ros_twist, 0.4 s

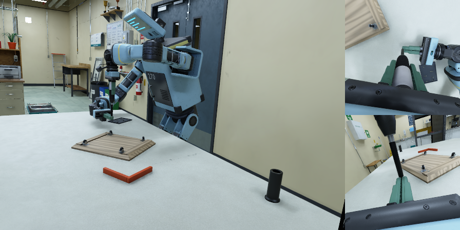R 451 90 75, -17 98 -6, 99 17 0, 2. L 450 100 230, -1 0 -100, 0 -100 0, 31. Base. Camera 966 1506 419, -55 -81 -20, -83 55 6

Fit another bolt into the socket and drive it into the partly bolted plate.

right_twist: {linear: {x: -0.001, y: 0.000, z: 0.001}, angular: {x: 0.02, y: 0.02, z: -0.02}}
right_gripper: {position: 0.000}
left_twist: {linear: {x: 0.001, y: -0.002, z: 0.012}, angular: {x: 0.00, y: 0.00, z: 0.00}}
left_gripper: {position: 0.000}
cmd_vel: {linear: {x: 0.000, y: 0.000}, angular: {z: 0.000}}
